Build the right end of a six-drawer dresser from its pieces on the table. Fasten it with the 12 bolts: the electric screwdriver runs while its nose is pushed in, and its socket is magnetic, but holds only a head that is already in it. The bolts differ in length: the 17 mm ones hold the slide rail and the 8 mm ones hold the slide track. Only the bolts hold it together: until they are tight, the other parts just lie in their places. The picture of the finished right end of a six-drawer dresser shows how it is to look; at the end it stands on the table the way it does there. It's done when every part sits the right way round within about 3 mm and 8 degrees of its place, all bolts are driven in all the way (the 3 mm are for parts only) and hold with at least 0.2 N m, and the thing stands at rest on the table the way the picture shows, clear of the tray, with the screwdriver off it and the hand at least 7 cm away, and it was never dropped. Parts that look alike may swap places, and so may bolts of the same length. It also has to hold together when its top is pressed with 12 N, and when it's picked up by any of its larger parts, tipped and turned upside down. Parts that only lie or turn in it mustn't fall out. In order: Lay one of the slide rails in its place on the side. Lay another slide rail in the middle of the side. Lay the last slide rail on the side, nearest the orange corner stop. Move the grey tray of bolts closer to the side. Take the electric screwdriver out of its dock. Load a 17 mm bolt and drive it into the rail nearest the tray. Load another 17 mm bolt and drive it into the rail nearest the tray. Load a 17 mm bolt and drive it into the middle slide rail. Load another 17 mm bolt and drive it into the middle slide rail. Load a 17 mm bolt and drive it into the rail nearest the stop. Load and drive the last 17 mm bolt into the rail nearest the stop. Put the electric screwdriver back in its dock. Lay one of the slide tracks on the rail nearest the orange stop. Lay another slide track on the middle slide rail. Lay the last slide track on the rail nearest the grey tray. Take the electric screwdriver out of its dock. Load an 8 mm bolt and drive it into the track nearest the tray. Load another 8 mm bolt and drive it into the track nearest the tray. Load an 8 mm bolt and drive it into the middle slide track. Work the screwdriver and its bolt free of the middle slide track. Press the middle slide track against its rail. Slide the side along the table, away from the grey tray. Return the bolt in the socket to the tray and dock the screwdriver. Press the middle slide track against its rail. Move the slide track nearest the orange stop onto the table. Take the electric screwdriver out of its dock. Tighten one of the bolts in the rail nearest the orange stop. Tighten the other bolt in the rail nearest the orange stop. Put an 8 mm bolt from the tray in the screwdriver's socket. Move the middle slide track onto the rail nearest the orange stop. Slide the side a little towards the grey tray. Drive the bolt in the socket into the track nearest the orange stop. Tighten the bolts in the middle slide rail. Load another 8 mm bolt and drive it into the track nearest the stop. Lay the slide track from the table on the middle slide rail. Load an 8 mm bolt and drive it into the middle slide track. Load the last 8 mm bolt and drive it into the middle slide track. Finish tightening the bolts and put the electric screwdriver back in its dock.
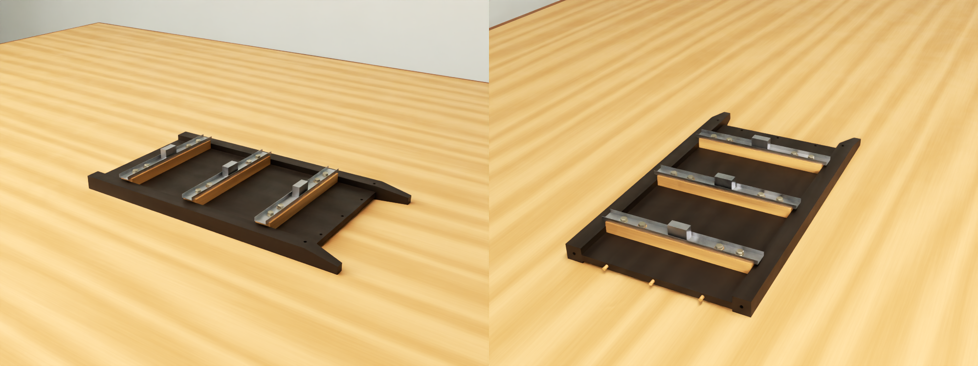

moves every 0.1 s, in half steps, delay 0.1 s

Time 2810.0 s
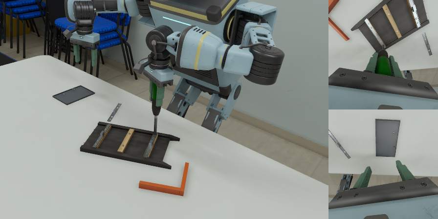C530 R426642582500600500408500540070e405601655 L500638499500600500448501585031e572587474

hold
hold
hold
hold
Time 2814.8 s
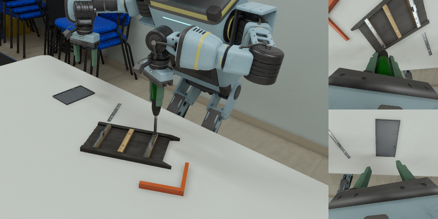C530 R426642582500600500408500540070e405601655 L500638499501600500448500585031e572587474

hold
hold
hold
hold
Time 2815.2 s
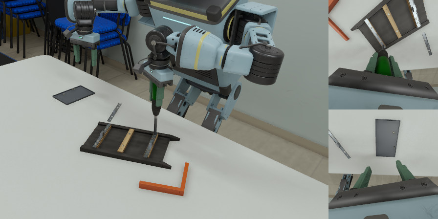C530 R426642582500600500408500540070e405601655 L500638499501600500448500585031e572587474

hold
hold
hold
L499500496
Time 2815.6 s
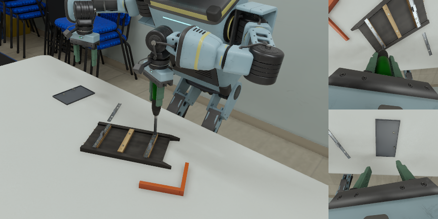C530 R426642582500600500408500540070e405601655 L500638499501600500448500585031e572587474

hold
hold
hold
hold
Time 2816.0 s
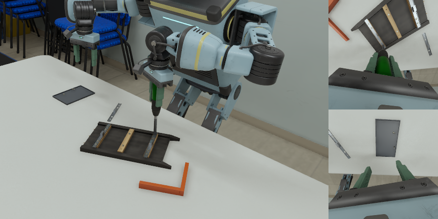C530 R426642582500600500408500540070e405601655 L500638499501600500448500585031e572587474

hold
hold
hold
hold
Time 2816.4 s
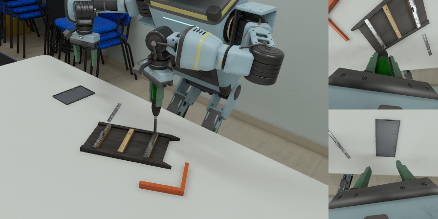C530 R426642582500600500408500540070e405601655 L500638499501600500448500585031e572587474

hold
hold
hold
hold
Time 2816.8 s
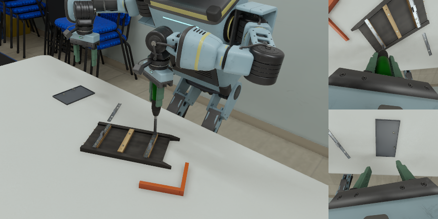C530 R426642582500600500408500540070e405601655 L500638499501600500448500585031e572587474

hold
hold
hold
hold
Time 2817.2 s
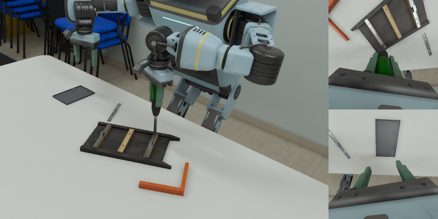C530 R426642582500600500408500540070e405601655 L500638499501600500448500585031e572587474

hold
hold
hold
hold
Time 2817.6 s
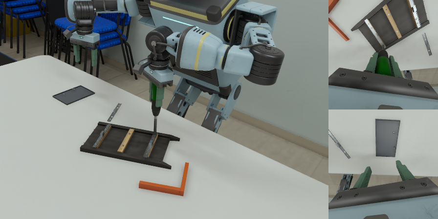C530 R426642582500600500408500540070e405601655 L500638499501600500448500585031e572587474

hold
hold
hold
hold
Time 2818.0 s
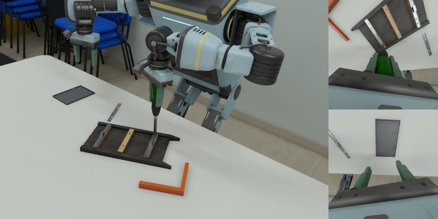C530 R426642582500600500408500540070e405601655 L500638499501600500448500585031e572587474

hold
hold
hold
hold
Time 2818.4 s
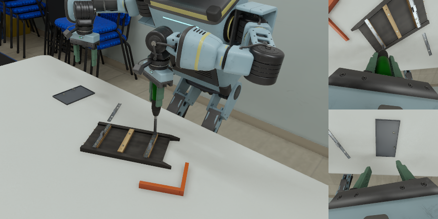C530 R426642582500600500408500540070e405601655 L500638499501600500448500585031e572587474

hold
hold
hold
hold
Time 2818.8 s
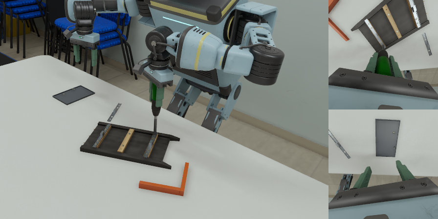C530 R426642582500600500408500540070e405601655 L500638499501600500448500585031e572587474

hold
hold
hold
hold
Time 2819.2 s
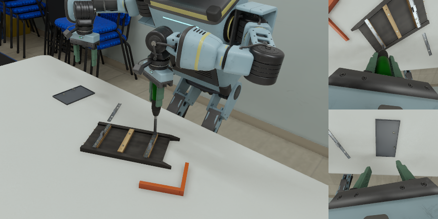C530 R426642582500600500408500540070e405601655 L500638499501600500448500585031e572587474

hold
hold
hold
hold
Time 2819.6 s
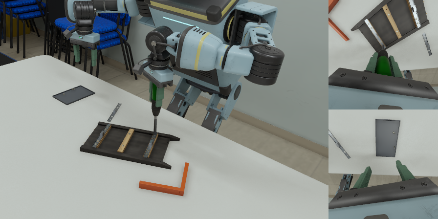C530 R426642582500600500408500540070e405601655 L500638499501600500448500585031e572587474

hold
hold
hold
hold
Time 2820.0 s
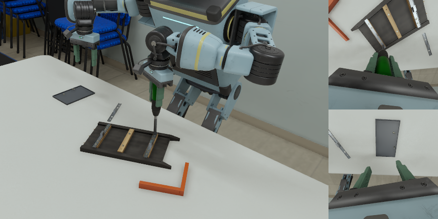C530 R426642582500600500408500540070e405601655 L500638499501600500448500585031e572587474

hold
hold
hold
hold
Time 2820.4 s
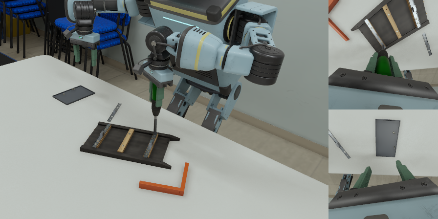C530 R426642582500600500408500540070e405601655 L500638499501600500448500585031e572587474

hold
L500502500
L500506500
L500508500
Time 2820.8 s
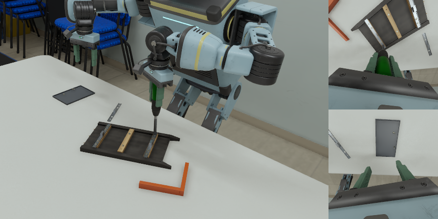C530 R426642582500600500408500540070e405601655 L500638499501600500448500585031e572587474

L500510500
L500510500
L500510500
L500510500
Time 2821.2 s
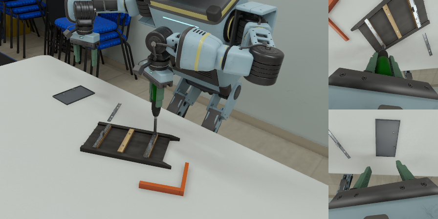C530 R426642582500600500408500540070e405601655 L500638499501600500448500585031e572588474

L499510498
hold
hold
hold
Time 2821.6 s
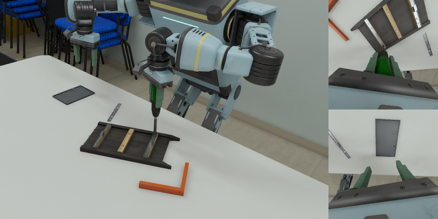C530 R426642582500600500408500540070e405601655 L500639499501600500448500585031e572588474

hold
L499508498
hold
L500508497
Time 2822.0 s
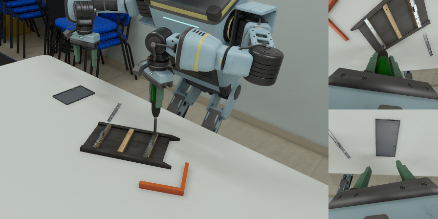C530 R426642582500600500408500540070e405601655 L500639499501600500448500585031e572588474

L500510497
hold
hold
hold
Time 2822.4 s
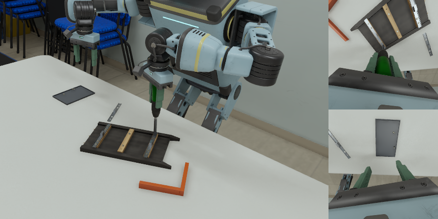C530 R426642582500600500408500540070e405601655 L500639499501600500448500585031e572588474

hold
hold
hold
L499510498
